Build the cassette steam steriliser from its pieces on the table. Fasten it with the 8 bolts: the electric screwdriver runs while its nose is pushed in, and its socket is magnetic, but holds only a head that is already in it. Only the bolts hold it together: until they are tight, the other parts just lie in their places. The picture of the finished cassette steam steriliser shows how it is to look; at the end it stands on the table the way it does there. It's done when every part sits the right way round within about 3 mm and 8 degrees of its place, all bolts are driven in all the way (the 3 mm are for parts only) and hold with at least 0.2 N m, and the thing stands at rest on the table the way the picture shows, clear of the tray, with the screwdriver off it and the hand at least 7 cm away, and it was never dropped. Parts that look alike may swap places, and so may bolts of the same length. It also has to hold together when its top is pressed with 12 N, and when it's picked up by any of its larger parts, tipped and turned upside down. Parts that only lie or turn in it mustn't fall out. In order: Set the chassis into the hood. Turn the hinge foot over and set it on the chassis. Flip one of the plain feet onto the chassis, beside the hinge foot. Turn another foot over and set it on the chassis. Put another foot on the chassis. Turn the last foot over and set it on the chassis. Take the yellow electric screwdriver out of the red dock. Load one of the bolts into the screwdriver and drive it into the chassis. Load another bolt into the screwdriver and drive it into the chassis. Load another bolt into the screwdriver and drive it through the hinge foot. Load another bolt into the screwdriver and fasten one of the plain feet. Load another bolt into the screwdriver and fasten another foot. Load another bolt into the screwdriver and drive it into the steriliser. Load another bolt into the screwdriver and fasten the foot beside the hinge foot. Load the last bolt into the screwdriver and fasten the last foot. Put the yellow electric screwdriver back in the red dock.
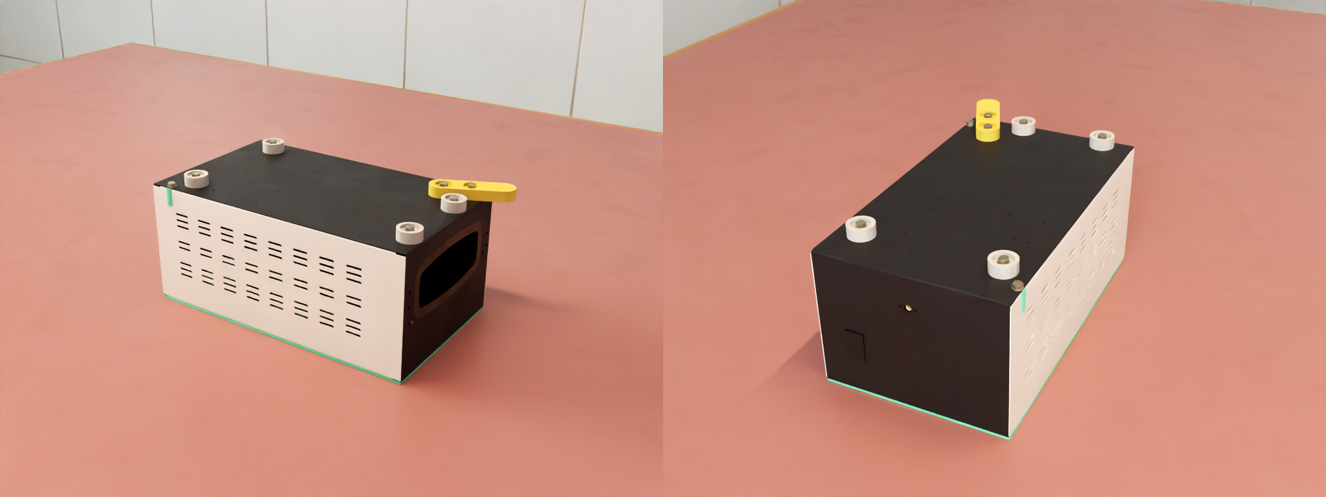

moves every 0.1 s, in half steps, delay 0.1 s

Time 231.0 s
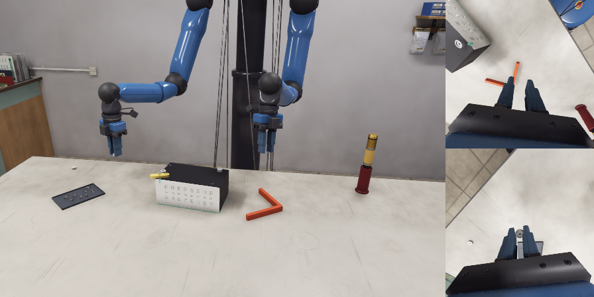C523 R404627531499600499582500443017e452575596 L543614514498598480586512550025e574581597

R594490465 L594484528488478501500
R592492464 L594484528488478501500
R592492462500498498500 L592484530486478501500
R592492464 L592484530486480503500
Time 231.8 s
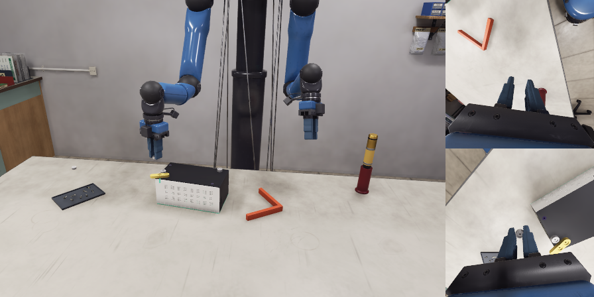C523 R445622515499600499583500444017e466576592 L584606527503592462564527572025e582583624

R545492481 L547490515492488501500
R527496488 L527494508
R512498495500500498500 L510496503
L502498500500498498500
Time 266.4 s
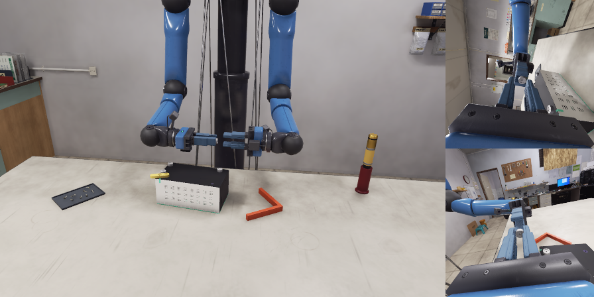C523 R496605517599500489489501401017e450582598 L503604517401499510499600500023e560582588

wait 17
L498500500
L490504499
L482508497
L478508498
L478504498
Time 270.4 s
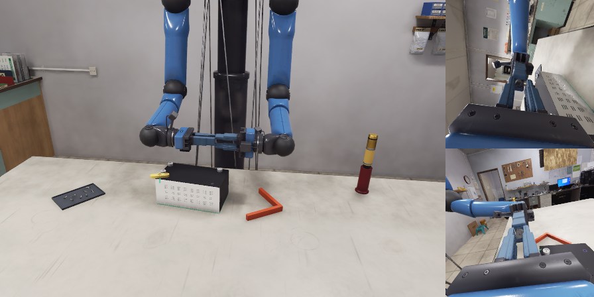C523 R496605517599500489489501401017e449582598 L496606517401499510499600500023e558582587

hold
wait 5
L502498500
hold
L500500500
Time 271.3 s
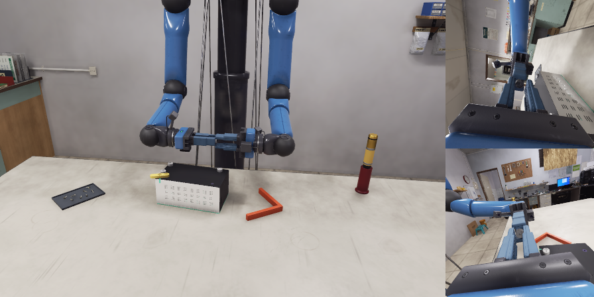C523 R496605517599500489489501401017e449582598 L496606517401499510499600500023e559582587

hold
hold
L500500500500500500495
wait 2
L500498500500500500495
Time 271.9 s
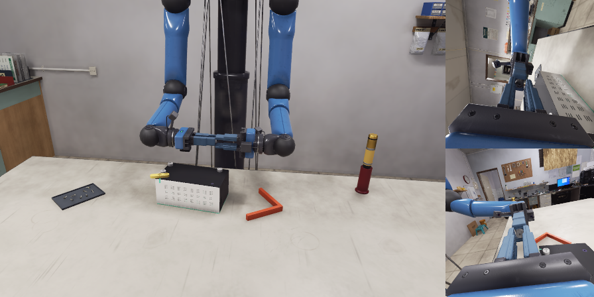C523 R496605517599500489489501401017e449582598 L496606517401499510499600500018e559582587

hold
hold
hold
L500500500500500500495
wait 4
R500500500500500500515
R500500500500500500510
hold
hold
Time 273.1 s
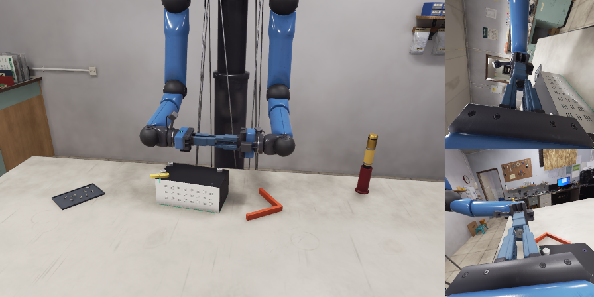C523 R496606517599500489489501401017e449582598 L496606516401499510499600500017e559582587

hold
hold
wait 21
R494498502 L506500500
R486498503 L514500499500500498500
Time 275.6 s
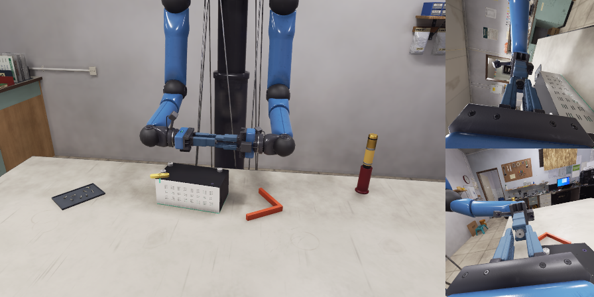C523 R496606517599501489489501401027e449582598 L496606516401499510499600500017e559582587

R472500500 L517502489501498490500
R454498497500502500500 L515506479502498478500
R437496490498508500500 L506514468501496460500
R423494481498516500500 L497524456502492444500
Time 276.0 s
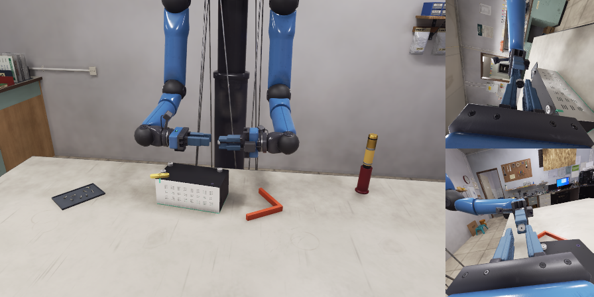C523 R489605517599501488488501401027e448582598 L500607514401508509508600501017e559581586

R416492472498520500500 L490526447503490432500
R413490466496524500500 L488526441503488426500
R410488468496526502500 L488526439503488424500
R408488478496528502500 L490524439503488424500
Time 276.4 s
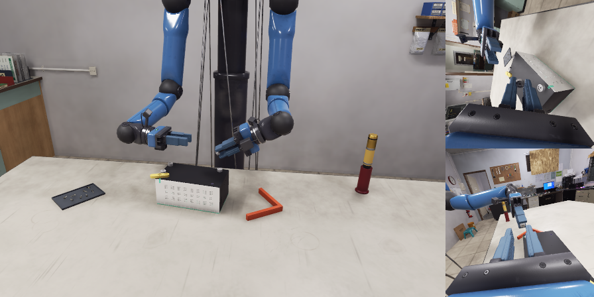C523 R471604511596500473473498404027e445581597 L498613503416554504555584505017e557580580

R407488494494530502500 L492524440503488424500
R405486511494532504500 L492522442503488424500
R403486519494534504500 L494518446503488430500
R399486521494534504500 L497512452504490436500
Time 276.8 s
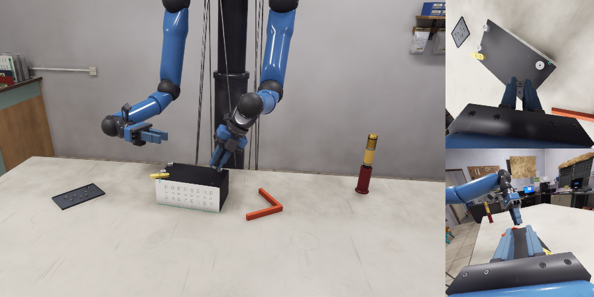C523 R450601509588501452452494412027e443582601 L496618489460592500591539514017e546573564

R401484525494532504500 L500506464503494450500
R404484529494532504500 L500504476500496468500
R412484536494534504500 L501502488499498482500
R423486545496534504500
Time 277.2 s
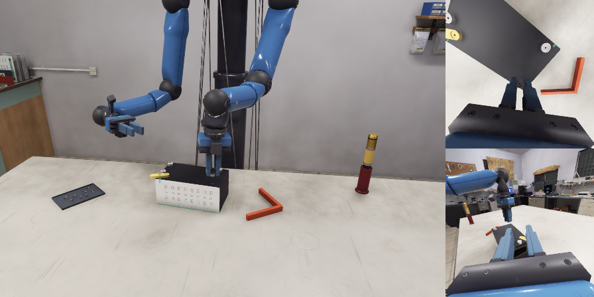C523 R427598515573502432432488427027e443582607 L495620481497600501598502520017e533562552

R430488557496536504500 L502500502
R432488567496538504500
R439488568496536502500
R446488566498534502500
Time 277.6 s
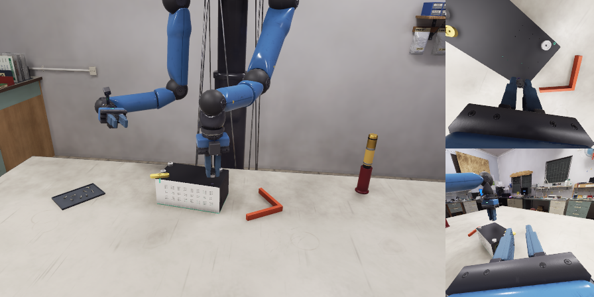C523 R410595528551502414415484449027e450583613 L495620480500600501598500520017e532561551

R461492551498528502500
R476496534498518502500
R489496519500508500500
hold
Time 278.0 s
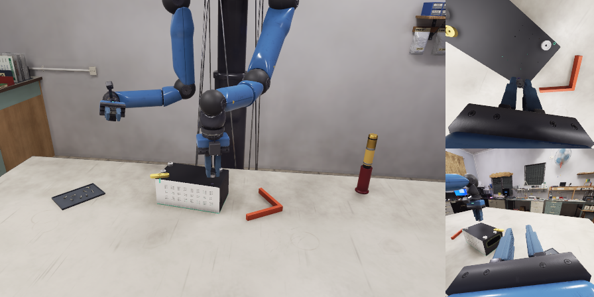C523 R401593539532501405407482468027e458583616 L495620480500600501598500520017e532561551

R500500500
hold
hold
hold
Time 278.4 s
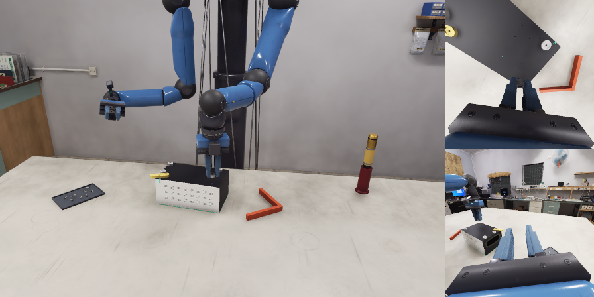C523 R400593540532501405407482469027e458583616 L495621480500600501598500520017e532561551

hold
R500500500500502500500
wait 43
L500502500
L500510496
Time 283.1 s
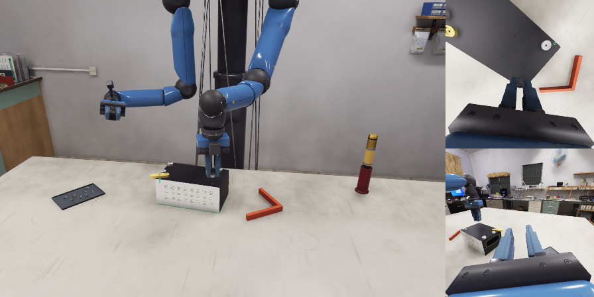C523 R400593540531501405406482470027e459583616 L495620480500600501598500520017e532561551

L500514494
L500514494
L500512496
L500508498
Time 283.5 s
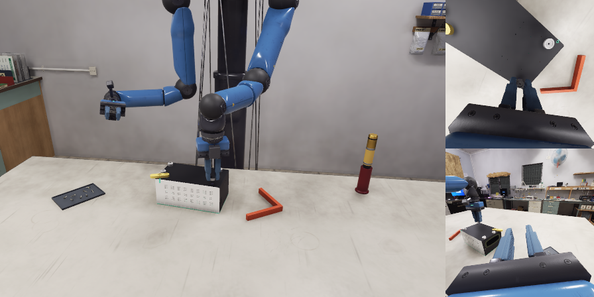C523 R400593540531501405406482470027e459583616 L495623479500600501598500520017e532561550

L500504500
hold
hold
hold
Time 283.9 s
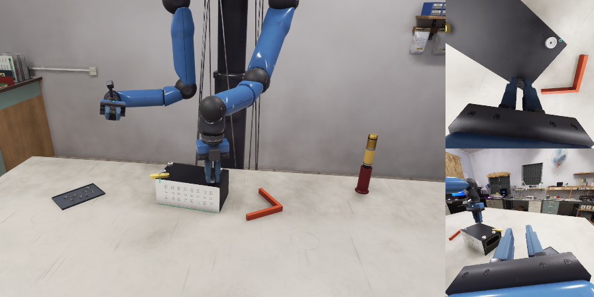C523 R400593540531501405406482470027e459583616 L495625479500600501598500520017e532560550

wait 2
L500502500
L500508500
L500508500
L498504500
L498504500
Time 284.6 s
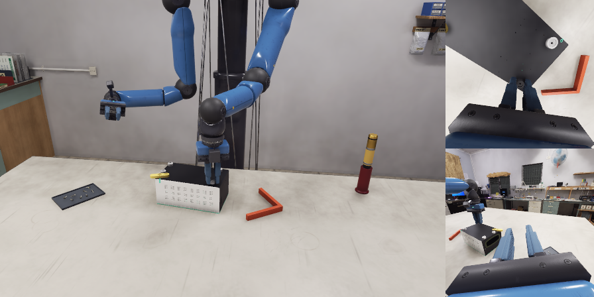C523 R400593540531501405406482470027e459583616 L495626479500600501598500520017e532560550

hold
L500502502
L500504502
hold
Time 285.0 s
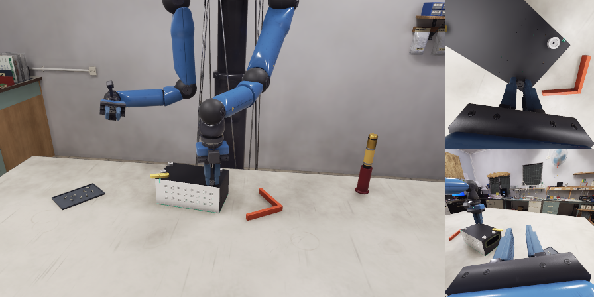C523 R400593540531501405406482470027e459583616 L495627479500600500598500520017e531560550

L500500500
hold
hold
hold
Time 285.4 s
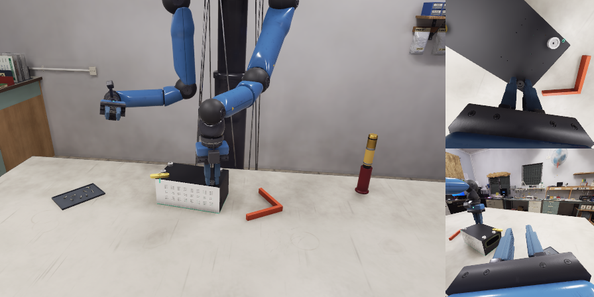C523 R400593540531501405406482470027e459583616 L495627479500600501598500520017e531560550

hold
hold
hold
hold
hold
hold
hold
hold
hold
hold
hold
L502500500500500500514
L502500500500500500509
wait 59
L498492502
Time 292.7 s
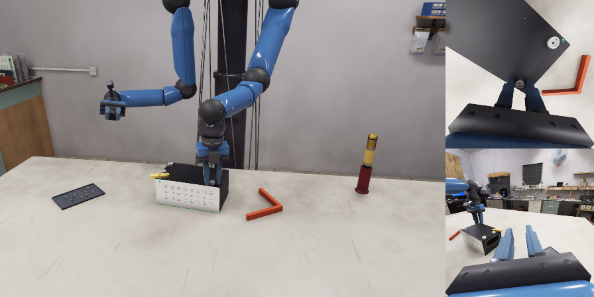C523 R400593540531501405406482470027e459583616 L495627479500600501598500520026e532560550

L498482502500500500538
L500466500496502502500
L502448498492504505500
L506428498483508511500
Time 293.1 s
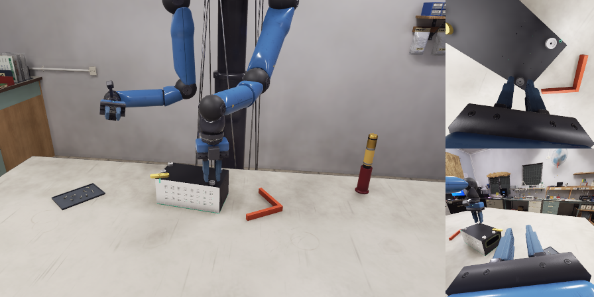C523 R400593540531501405406482470027e459583616 L495623479499600499598501519026e532561551

L510414497473512516500
L512406499467516518500
L512402499463520521500
L514402499461520519500
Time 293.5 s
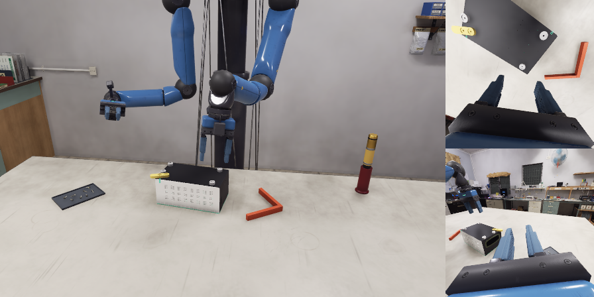C523 R400593540531501405406482469027e459583616 L496604478488597481599514509064e538569559

L514402499463520517500
L522408502467518512500
L534420506470516508500
L551444511476512504500
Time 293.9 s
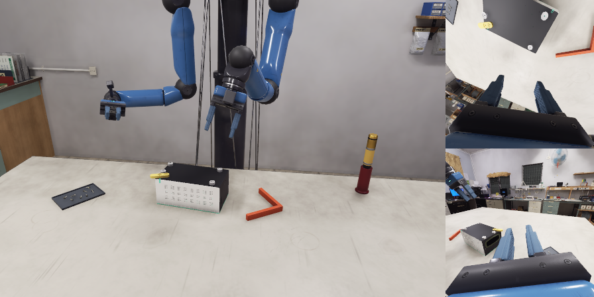C523 R400593540531501405406482469027e459583616 L500583479471586458596526489064e544574567

L569468517482508499500
L586486524486504497500
L596496527488502495500
L598500529490500495500
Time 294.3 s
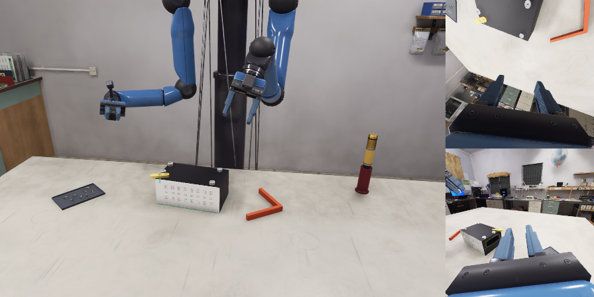C523 R400593540531501405406482469027e459583616 L515574483467579448594525478064e551578574

L596500527491500493500
L596500525491498493500
L596502527491496493500
L596500529493494490500
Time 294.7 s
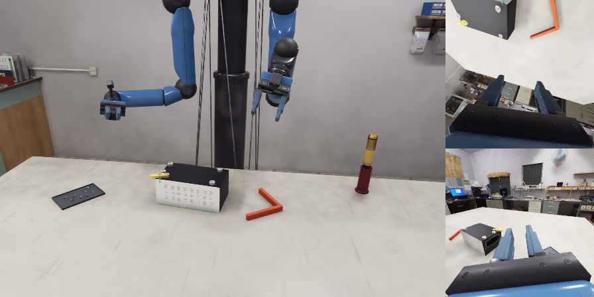C523 R400593540531501405406482469027e459583616 L537574489471576442595519476064e558581585

L598498531493492490500
L598500531495492490500
L598504529495492490500
L598502529495490490500
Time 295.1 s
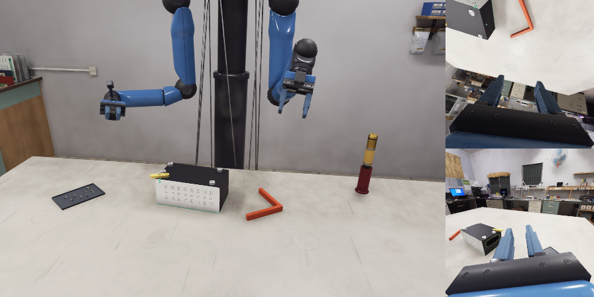C523 R400593540531501405406482469027e459583616 L558574496478574437597511480064e561583593

L600498531495490488500
L602498531497490488500
L602500529497488490500
L602502529497488490500
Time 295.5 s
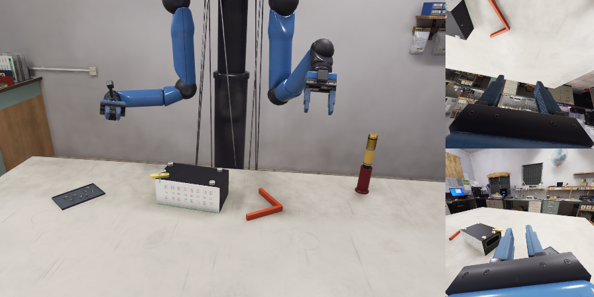C523 R400593540531501405406482469027e459583616 L581574503488573433599503486064e562583598

L600502531497490488500
L598500531497490488500
L598500531499490490500
L596506529501494492500
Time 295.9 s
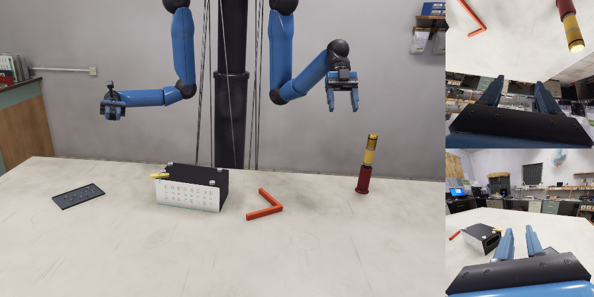C523 R400593540531501405406482469027e459583616 L603574510499572430600495494064e564583598

L592512528501496492500
L578532525504498498500
L562556522508502503500
L545570519511506509500
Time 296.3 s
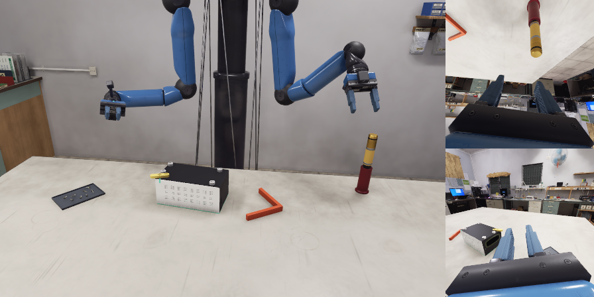C523 R400593540531501405406482469027e459583616 L622578517504572431600491496064e569582596

L533574514511508511500
L523562508509506509500
L514542505506504506500
L506520504
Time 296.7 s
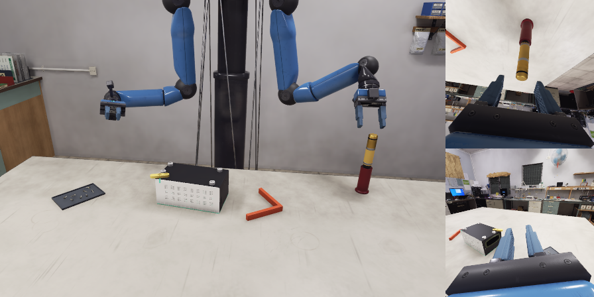C523 R400593540531501405406482469027e459583616 L630593520494577436600499490064e572582595

L502506502502500500500
hold
hold
hold
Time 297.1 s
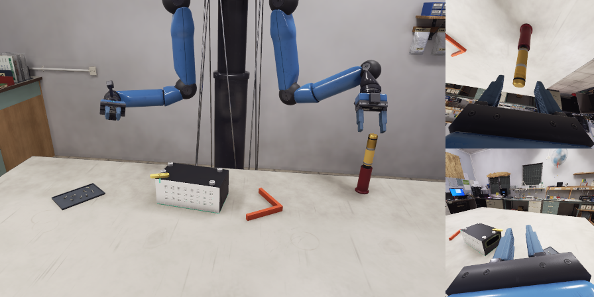C523 R400593540531501405406482470027e459583616 L631596520493578438599501489064e573582595

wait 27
L498502498
L498508494
L499520488
L499532480
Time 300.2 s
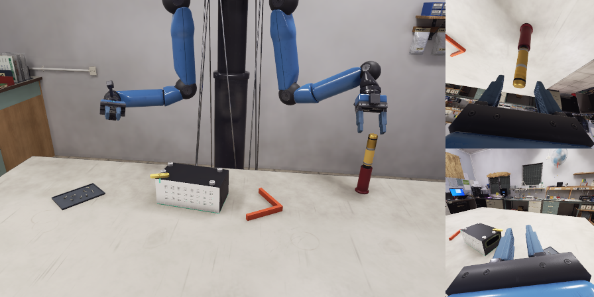C523 R400593540531501405406482470027e459583616 L631597519493578438599500490064e573582595

L498538476
L498538476
L496536476
L496534478
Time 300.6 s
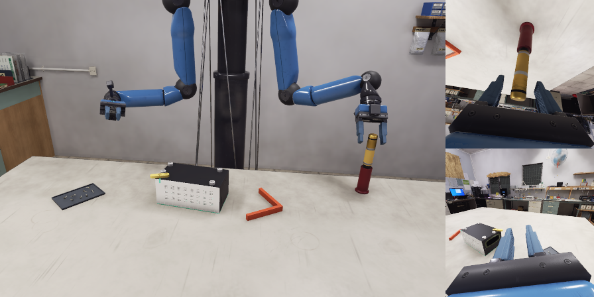C523 R400593540531501405406482470027e459583616 L630605514493578438599501489064e572582595

L497530480
L499526480
L499520484
L499514490
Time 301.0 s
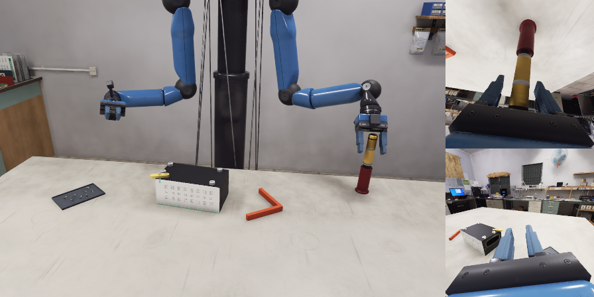C523 R400593540531501405406482470027e459583616 L630612509493578438599501489064e572582594

L500508496
hold
hold
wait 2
L500500500498500500460
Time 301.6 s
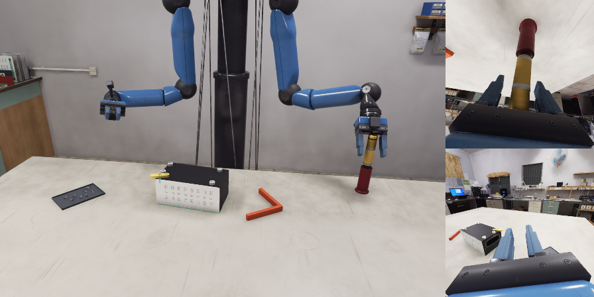C523 R400593540531501405406482470027e459583616 L630614508493578438599501490064e572582594

L500500500498500500460
L500498500500500500460
L500498500500500500460
L500500500500500500460
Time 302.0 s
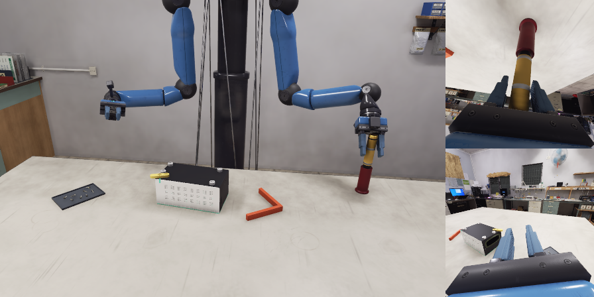C523 R400593540531501405406482470027e459583616 L630614508493578437599500490040e572582594

L500500500500500500490
L500500500500500500490
L500500500500500500490
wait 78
R500500498500500502495
R506502494501496510500 L498492500
R511506485503490520500 L498480500
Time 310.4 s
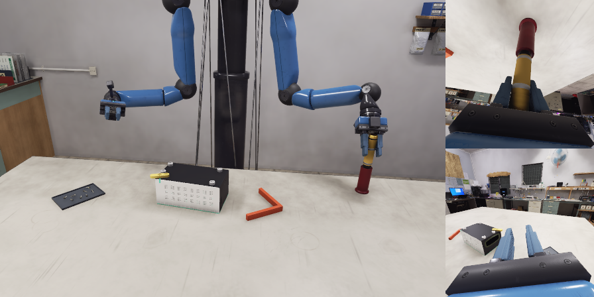C523 R400593540531502405407481469027e459583616 L630613508493578437599500490034e572582594

R518510473506482536500 L498462500
R523514462508474554500 L500446500
R527516456506468564495 L500438500
R529516450507464570500 L500436498
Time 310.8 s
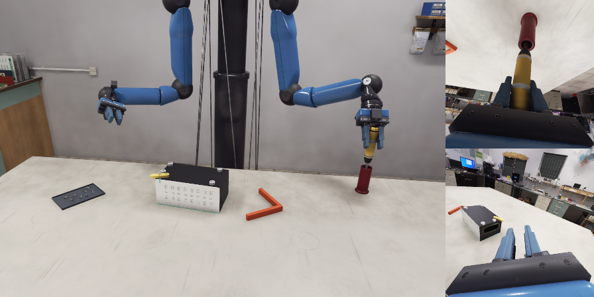C523 R405596532543519412424454454017e455583615 L630605508493578437599500490034e573581593

R530518448505460572495 L500436498
R532520448501456572500 L498434498
R530518448499454570497 L487440491500502500500
R526516446499452568500 L477448480502504500500
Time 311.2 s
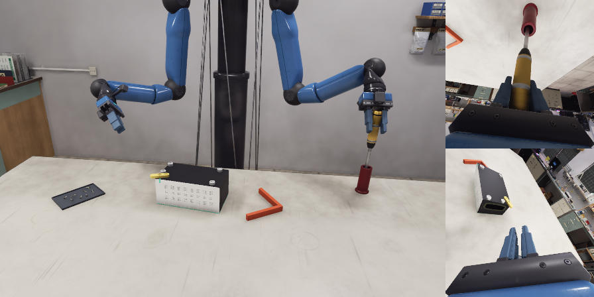C523 R412600520550547428477427436009e447583611 L629591508493578438599500490034e577580590

R526516444499450566500 L461460465502508500500
R526518444498448564500 L447468452502510500500
R526518442498446562500 L436478442504512500500
R528516440500444560500 L432482439504514500500
